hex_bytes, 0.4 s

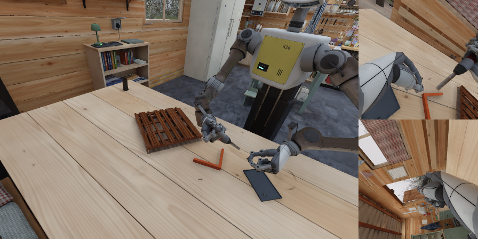R 179 294 419, 43 -71 -55, -46 35 -81, 0, tips 25 83 119, 25 83 98, 6 40 70, -12 35 65. L 324 479 439, -81 47 34, 27 -22 94, 0, tips 19 -45 123, 20 -57 123, 7 -48 68, -11 -46 61. Base. Camera 605, 5 57 82, 100 -9 0

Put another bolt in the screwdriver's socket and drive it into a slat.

800800800800800800FEC8008008008008008008008008008008008008529749087EF80C81EFFF800800800800800800800800800800800800800800800
